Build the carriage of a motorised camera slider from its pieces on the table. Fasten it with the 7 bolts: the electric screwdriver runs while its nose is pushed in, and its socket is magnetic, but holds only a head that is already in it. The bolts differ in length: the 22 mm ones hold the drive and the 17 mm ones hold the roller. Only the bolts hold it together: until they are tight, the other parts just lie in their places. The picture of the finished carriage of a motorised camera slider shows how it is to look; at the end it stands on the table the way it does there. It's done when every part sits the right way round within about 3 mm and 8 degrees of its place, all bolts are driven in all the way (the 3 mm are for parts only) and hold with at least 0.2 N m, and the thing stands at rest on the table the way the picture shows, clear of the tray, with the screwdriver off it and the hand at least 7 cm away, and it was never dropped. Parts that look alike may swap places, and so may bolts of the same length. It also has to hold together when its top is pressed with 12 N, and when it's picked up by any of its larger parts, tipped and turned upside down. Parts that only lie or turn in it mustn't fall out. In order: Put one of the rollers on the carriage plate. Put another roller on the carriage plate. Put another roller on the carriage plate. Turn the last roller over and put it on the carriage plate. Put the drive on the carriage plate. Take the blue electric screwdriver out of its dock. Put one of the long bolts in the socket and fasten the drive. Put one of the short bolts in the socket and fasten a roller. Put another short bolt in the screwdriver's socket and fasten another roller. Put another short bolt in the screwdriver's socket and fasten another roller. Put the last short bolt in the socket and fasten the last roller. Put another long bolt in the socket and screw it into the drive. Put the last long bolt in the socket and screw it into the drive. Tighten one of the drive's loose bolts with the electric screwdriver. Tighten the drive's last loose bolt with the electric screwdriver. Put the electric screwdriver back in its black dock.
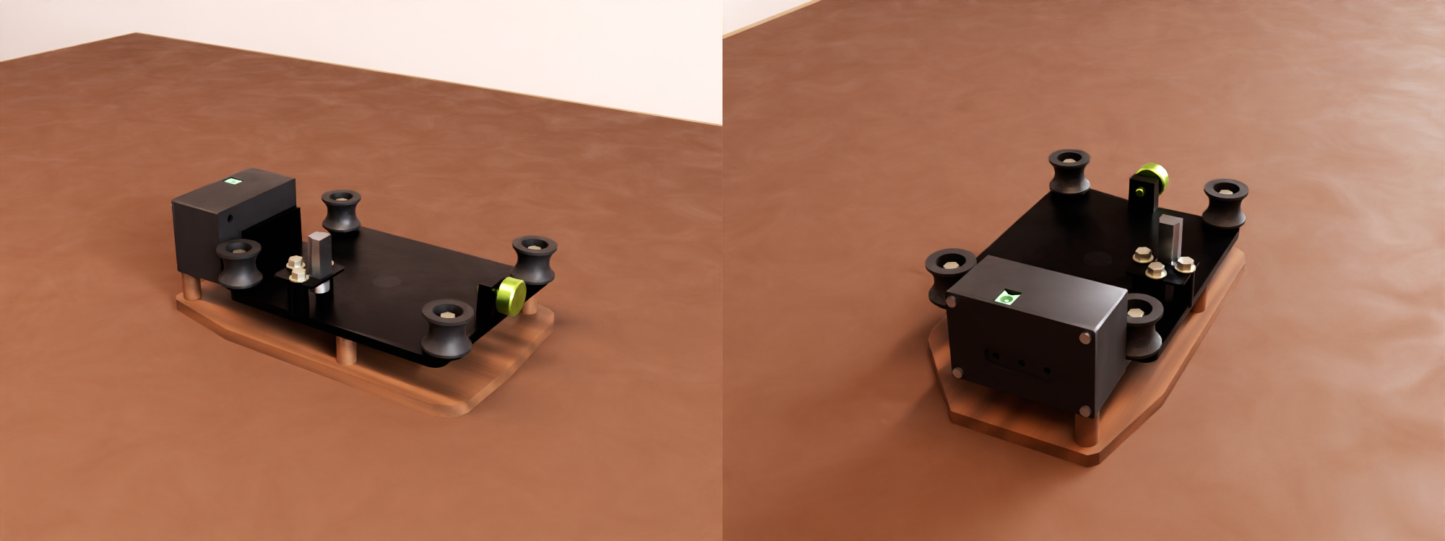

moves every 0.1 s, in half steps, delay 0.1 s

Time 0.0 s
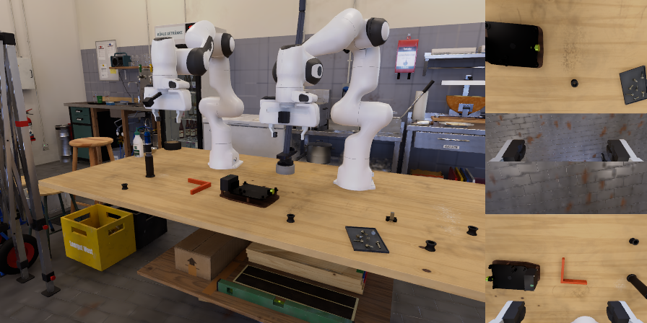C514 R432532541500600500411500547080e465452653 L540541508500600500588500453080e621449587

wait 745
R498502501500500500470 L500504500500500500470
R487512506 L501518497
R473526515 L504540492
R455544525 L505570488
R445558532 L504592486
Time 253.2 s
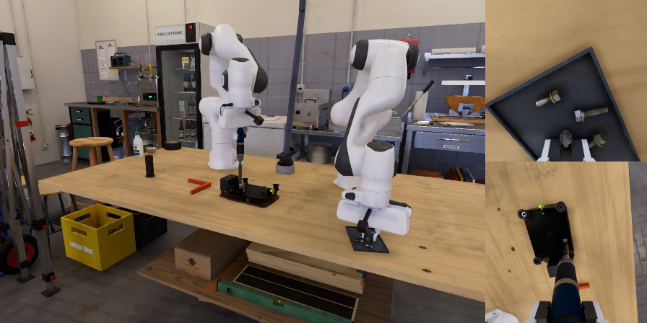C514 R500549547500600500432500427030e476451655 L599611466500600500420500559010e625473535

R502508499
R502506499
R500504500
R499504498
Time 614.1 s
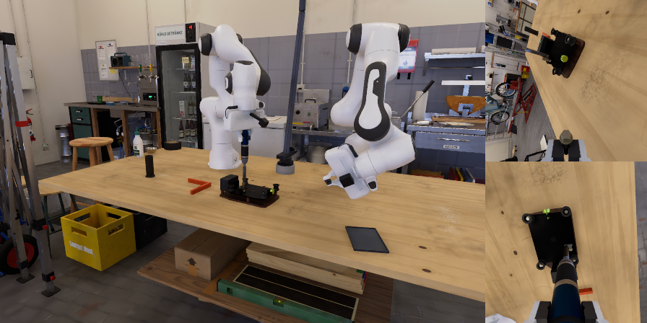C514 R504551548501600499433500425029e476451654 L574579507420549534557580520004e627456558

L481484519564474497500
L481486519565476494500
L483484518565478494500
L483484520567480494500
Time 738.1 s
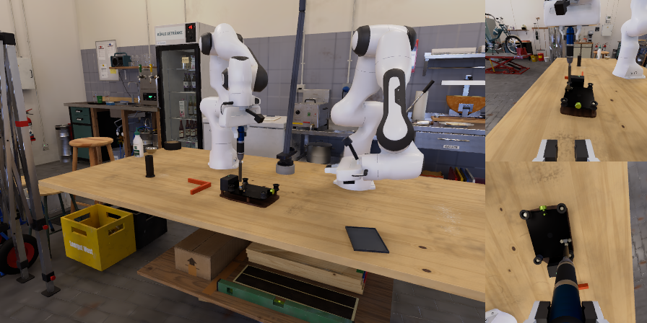C514 R500547547501600499434500425030e477450657 L575569512409515538539500592016e631459553

R437464545e542492566
R419484557
R414494561
R411494564
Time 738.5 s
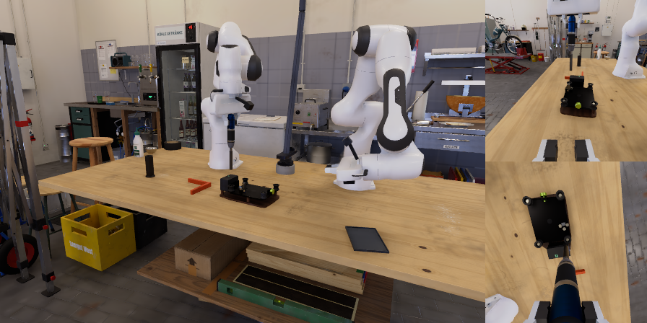C514 R491536554501600498434500425030e484449670 L575569512409515538539500592016e631459553

R414494565501502502500
R415494564
R415494562
R414492561e522508537
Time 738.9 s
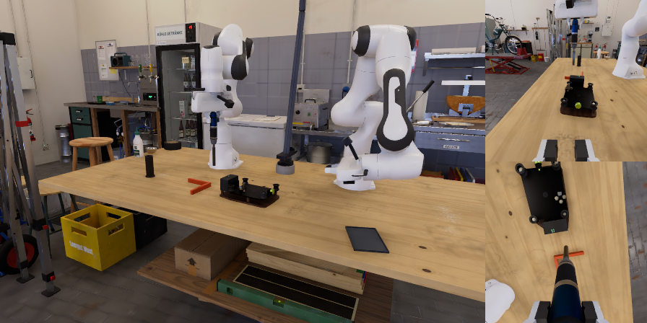C514 R470536568501600498434499425030e490449682 L575569512409515538539500592016e631459553

R414494561
R413496563
R413498563
R413498563
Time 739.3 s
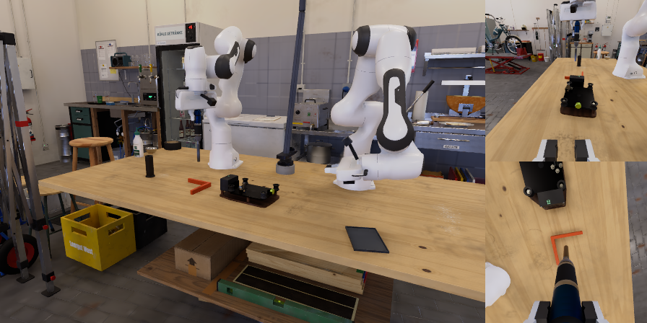C514 R452535581501600498434499425030e493451690 L575569512409515538539500592016e631459553

R413496563
R415492562e511504509
R415490562503502501500
R413490563
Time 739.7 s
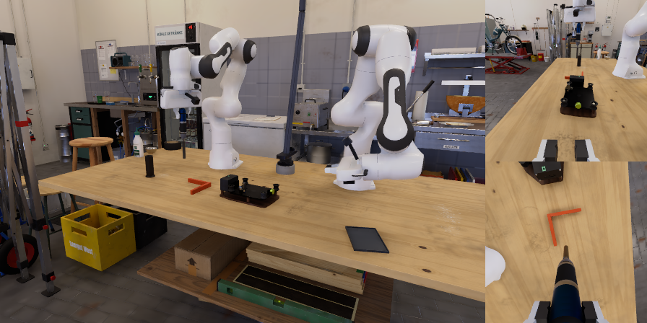C514 R434534594501600498434499425030e495452694 L575569512409515538539500592016e631459553

R410492562500502500500
R412494561
R412494561501502502500
R412494561e488494483
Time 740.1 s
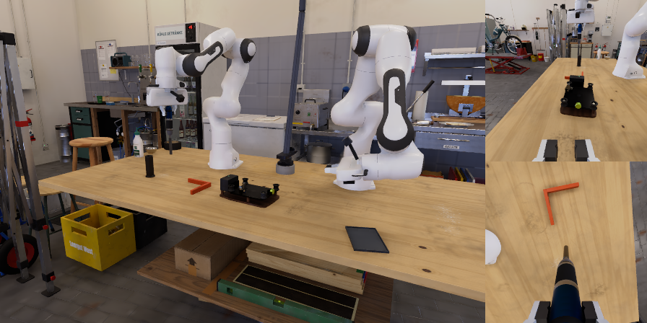C514 R418533605502600498433500426030e494452694 L575569512409515538539500592016e631459553

R412492559
R414494559
R416496558
R424502553
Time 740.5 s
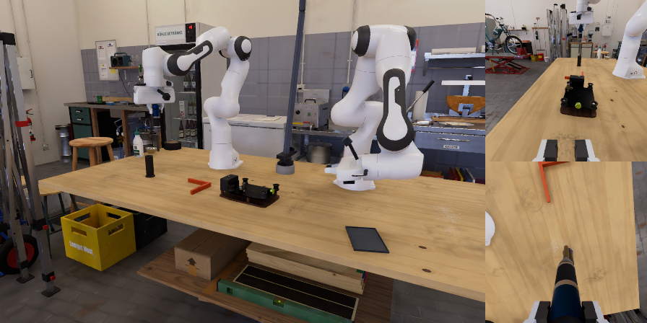C514 R398532619501600498433499426030e491451691 L575569512409515538539500592016e631458553

R436510543503502501500
R462522525
R484528509
R496518501
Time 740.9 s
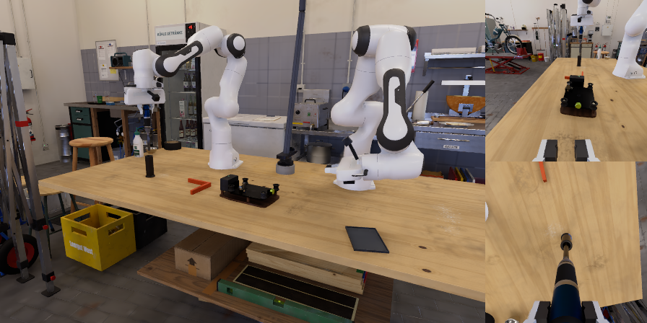C514 R386534628501600499432500427030e484449688 L575569512409515538539500592016e631458553

hold
hold
hold
hold
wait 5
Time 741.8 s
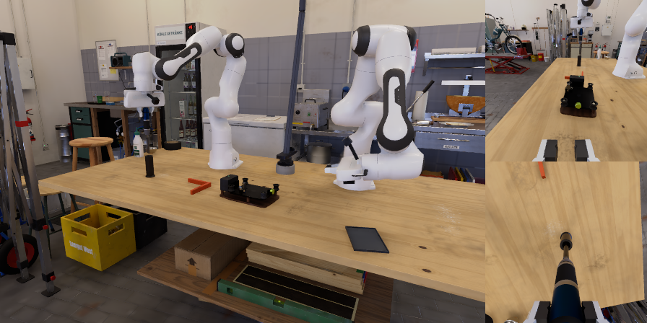C514 R385537629501600499432500427030e483449687 L575569512409515538539500592016e631458553

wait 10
R500504500
R500518500
R500536500
R500554500
R500564500
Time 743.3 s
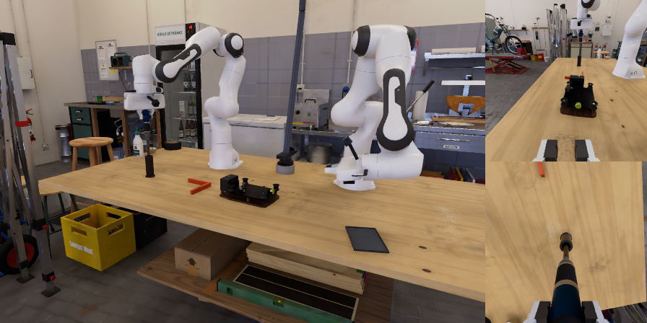C514 R385541629501600499432500427030e482448686 L575569512409515538539500592016e631458553

R500572500
R498568501
R499558503
R501544502
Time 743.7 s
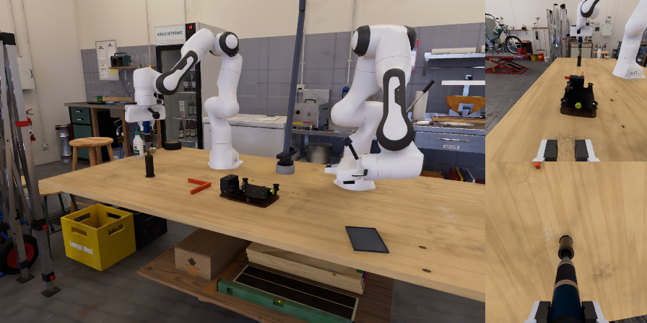C514 R385555628501600499432500426030e475448682 L575569512409515538539500592016e631458553

R500530500
R499522498
R499514498
R500510500
